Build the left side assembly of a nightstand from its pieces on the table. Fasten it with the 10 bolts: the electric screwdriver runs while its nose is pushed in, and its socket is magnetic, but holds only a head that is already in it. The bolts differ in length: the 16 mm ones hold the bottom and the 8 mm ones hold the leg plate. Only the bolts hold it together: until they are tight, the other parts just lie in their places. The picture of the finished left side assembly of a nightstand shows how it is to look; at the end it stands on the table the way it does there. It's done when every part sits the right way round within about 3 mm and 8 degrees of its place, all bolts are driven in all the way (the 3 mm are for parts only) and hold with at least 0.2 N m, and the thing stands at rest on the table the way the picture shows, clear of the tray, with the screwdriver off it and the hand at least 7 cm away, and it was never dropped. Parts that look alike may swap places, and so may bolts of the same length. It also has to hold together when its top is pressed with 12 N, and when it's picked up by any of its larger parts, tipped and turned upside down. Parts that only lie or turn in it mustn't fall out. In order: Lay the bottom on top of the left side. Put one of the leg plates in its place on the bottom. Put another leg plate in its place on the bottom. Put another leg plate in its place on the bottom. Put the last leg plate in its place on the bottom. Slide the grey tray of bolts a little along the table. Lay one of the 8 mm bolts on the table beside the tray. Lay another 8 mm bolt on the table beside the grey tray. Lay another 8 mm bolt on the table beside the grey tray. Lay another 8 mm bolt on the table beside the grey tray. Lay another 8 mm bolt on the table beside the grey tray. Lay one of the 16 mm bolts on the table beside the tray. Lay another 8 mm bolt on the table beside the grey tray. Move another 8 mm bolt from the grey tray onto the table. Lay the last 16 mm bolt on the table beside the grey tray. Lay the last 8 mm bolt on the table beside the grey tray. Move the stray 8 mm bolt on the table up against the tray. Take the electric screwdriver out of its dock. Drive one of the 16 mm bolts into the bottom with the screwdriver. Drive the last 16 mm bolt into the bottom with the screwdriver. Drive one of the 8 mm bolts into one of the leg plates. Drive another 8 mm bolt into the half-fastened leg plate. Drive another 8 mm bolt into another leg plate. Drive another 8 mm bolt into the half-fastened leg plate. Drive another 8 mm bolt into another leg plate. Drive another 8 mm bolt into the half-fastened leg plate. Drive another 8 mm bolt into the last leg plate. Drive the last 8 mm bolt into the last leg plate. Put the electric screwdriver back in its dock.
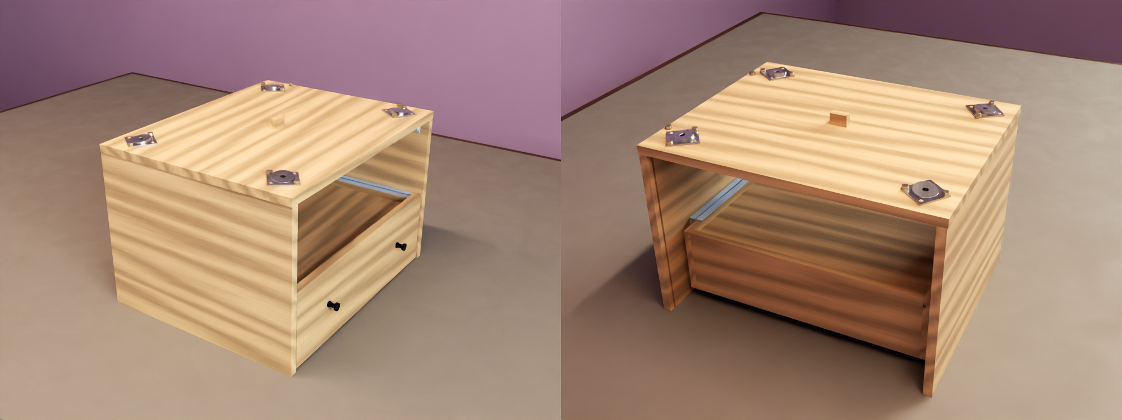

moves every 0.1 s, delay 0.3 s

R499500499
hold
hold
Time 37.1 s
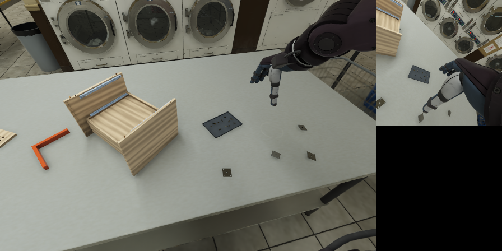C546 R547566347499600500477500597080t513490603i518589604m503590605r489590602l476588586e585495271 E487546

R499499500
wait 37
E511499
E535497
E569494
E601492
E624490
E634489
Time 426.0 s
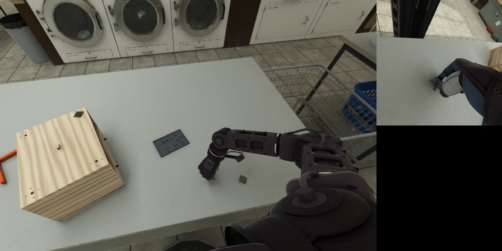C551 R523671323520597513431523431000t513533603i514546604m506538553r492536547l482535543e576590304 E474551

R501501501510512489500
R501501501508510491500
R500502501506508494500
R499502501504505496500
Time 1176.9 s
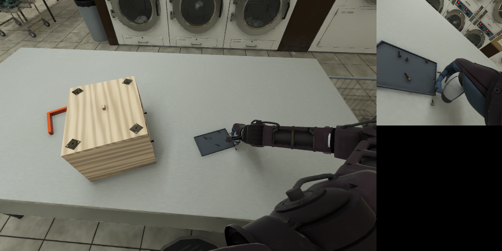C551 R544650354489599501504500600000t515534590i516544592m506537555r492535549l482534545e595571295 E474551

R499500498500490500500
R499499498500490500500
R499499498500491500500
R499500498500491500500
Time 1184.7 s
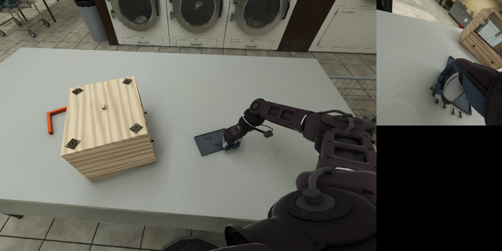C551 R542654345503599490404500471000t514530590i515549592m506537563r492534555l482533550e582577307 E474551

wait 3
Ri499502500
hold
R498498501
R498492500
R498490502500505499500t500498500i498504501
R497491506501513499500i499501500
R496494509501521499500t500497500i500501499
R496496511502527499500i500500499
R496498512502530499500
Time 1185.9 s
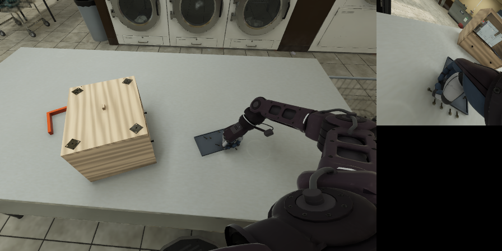C551 R542652345503599490403501474001t514530590i515551592m506537563r492534555l482533550e584576306 E474551

R495499513502531499500
R495499514502531499500
R495499514503531499500
R495498514503531499500
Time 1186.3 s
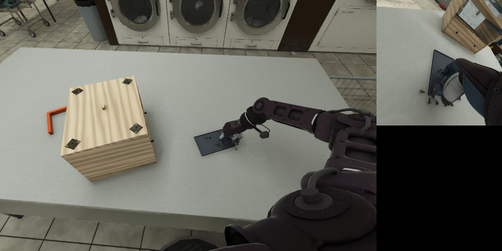C551 R540650350502600491401503510005t514527590i515552592m506537563r492534555l482533550e588573304 E474551

R495498513502529499500
R495498512502528500500
R494498512502528500500
R494498512502528499500
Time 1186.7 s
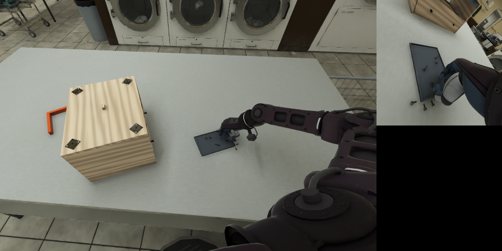C551 R538650357500600494415503553005t514527590i515552592m506537563r492534555l482533550e590570303 E474551

R494499513502529499500
R495499514503530499500
R495503511502522499500
R496506505501513499500
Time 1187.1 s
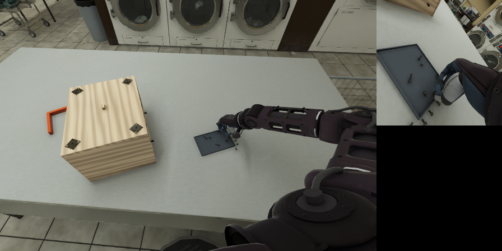C551 R536650362499600497442502582005t514527590i515552592m506537563r492534555l482533550e589570303 E474551

R498505501
R499502500
R500500500501500500500
hold
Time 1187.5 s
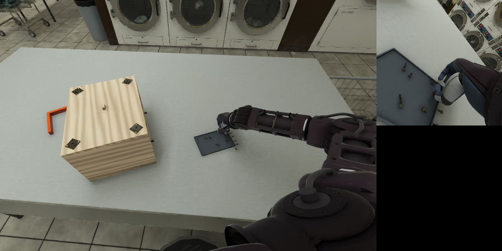C551 R534651367499600499471501596005t514527590i515552592m506537563r492534555l482533550e586576304 E474551

hold
hold
hold
hold
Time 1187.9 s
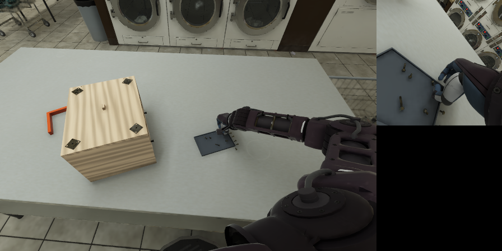C551 R534651367499600500472500596005t514527590i515552592m506537563r492534555l482533550e585577304 E474551

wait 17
R497500498
R494502496
R494503496
R496503496
R499502495
R500501493
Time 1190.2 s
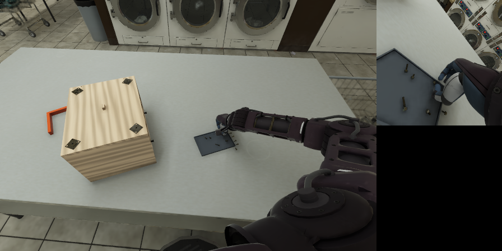C551 R533652367499600500472500596005t514527590i515552592m506537563r492534555l482533550e585578304 E474551

R501499493
R501499493
R502499494
R502500494
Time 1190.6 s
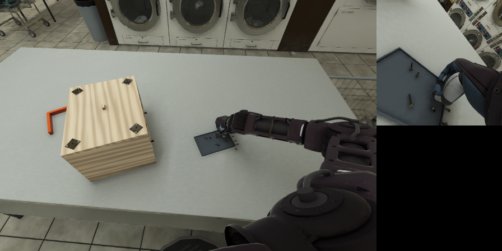C551 R532653364499600500472500596005t514527590i515552592m506537563r492534555l482533550e585578303 E474551

R502499494
R501499493
R501497495
R501494498t500502500i500498500
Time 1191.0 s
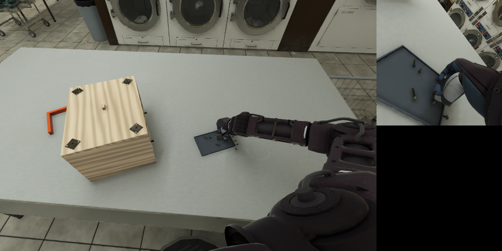C551 R533653362499600500472500596005t514527590i515552592m506537563r492534555l482533550e587577302 E474551

R503492502t500503499i500498499
R507493506t501506497i501495497m500500498r500500498l500500498
R507495506t501509496i501492496m500500497
Rt501507497i501494497r500500497l501500498
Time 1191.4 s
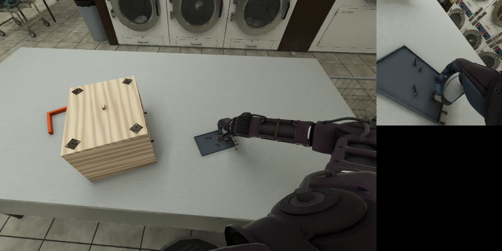C551 R534651361499600500472500596003t514528590i515551592m506537563r492534555l482533550e588576301 E474551

Rt499496503i499504503m500500501r500500502l500500501
Rr500500502
hold
Rt500497501m500500501l500500501
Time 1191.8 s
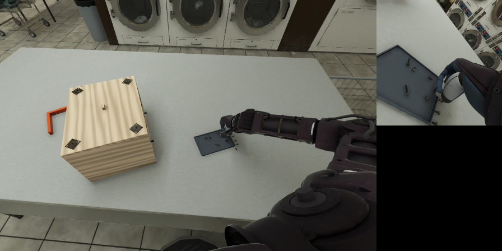C551 R536650363499600500472500596000t515535587i516545588m506537560r492534553l482533548e589574301 E474551

hold
hold
hold
hold
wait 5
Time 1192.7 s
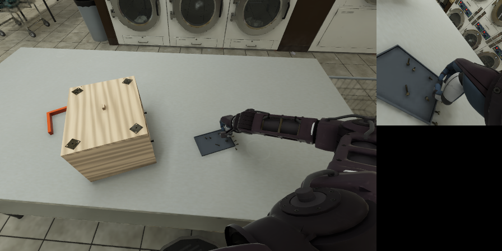C551 R536650363499600500472500596003t514528591i515551592m506537562r492534555l482533550e589574301 E474551

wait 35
R499500500500497500500
R497499502499487499500
R495499504499477499500t500499500i500501500
R495499505500473500500
R495500505501475501500
R495503503501484501500
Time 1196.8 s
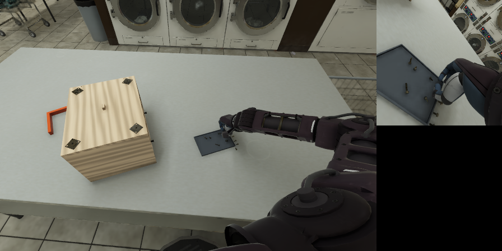C551 R536650363500600499460501592003t514528591i515551592m506537562r492534555l482533550e589574302 E474551

R495506500500493500500
hold
R499502498500499500500
hold
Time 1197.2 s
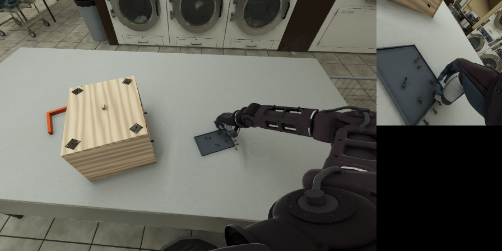C551 R534651365500600500435500576004t514528591i515551592m506537562r492534555l482533550e587571305 E474551

hold
R499499499
hold
hold
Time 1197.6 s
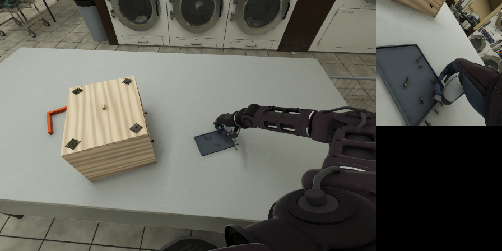C551 R534652365500600499434500575004t514528591i515551592m506537562r492534555l482533550e587572305 E474551

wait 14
R498500498
R495501496
R494502495
R496503496
R499502497
R502501496
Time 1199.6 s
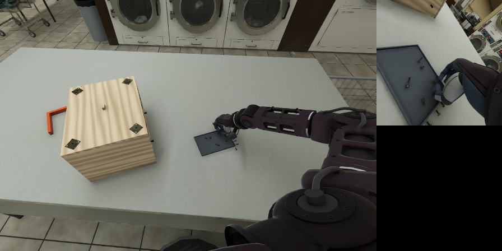C551 R533652364500600499434500575004t514528591i515551592m506537562r492534555l482533550e586572305 E474551

R504500494
R504499494
R503499495
R503498495
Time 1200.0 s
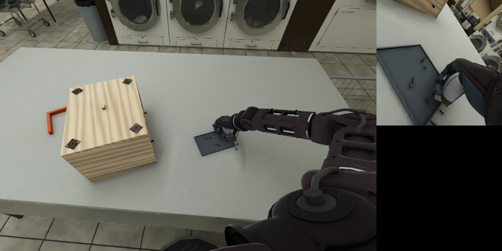C551 R533653362499600499434500575004t514528591i515551592m506537562r492534555l482533550e587573304 E474551

R502497497
R501494500t500501500i500499500
R502493504
R504493508
